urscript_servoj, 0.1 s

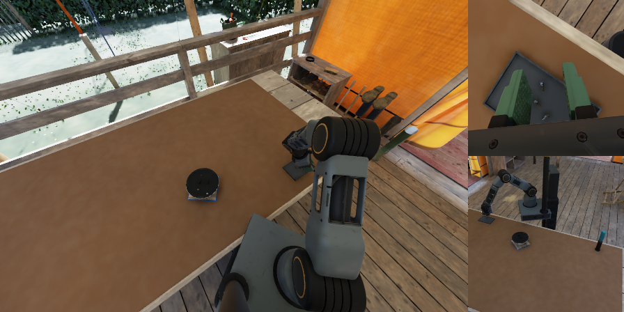R joints -19 46 101 -52 54 -42, 519 28 66, 11 -63 -77, -98 -18 1, 36. Torso joints 480. Base. Head 25 56. Camera 5 197 736, 51 24 -83, 42 -91 0
servoj([-0.3261, 0.8063, 1.7673, -0.9091, 0.9351, -0.7372])
rq_move(157)
set_torso([0.480])
set_base([0.000, 0.000, 0.0000])
set_head([0.4366, 0.9767])

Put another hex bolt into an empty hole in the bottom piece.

servoj([-0.2765, 0.8332, 1.7161, -0.8616, 0.9171, -0.7694])
set_base([0.000, 0.000, 0.0005])
